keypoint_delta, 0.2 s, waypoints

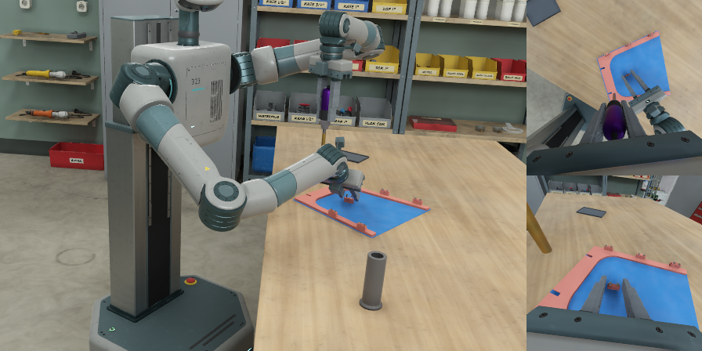R 294 604 1614, 36 62 70, 89 0 -46, 37. L 205 372 1636, 1 100 1, 62 0 -78, 34. Base. Camera 632, 2 33 94, 100 -6 0

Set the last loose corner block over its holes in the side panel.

R500506500500500500500500500 L500499500479500527521500474 B500500500
